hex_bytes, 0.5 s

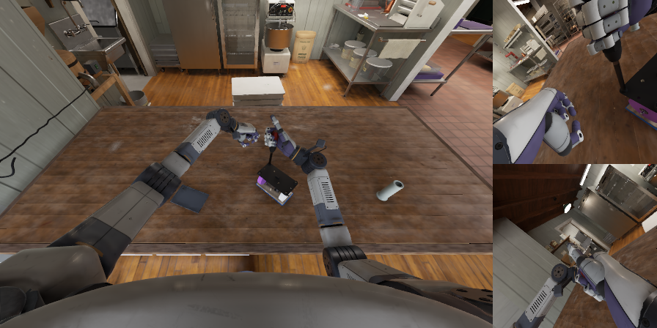R 49 413 451, -98 -16 -11, -8 -17 98, 0, tips 68 94 80, 22 39 72, 5 32 59, -11 30 56, -28 38 68. L 19 565 561, 15 99 0, -85 13 -51, 2, tips 18 -34 106, 18 -60 108, 7 -43 74, -10 -41 66, -21 -39 59. Base. Head 0 52. Camera 697, 0 79 62, 100 0 0

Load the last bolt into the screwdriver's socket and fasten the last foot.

800800800800800800FFF800800800800800800800800800800800800800800800800800800800800800F90800800800800800800800800800800800800800800800800800800800800
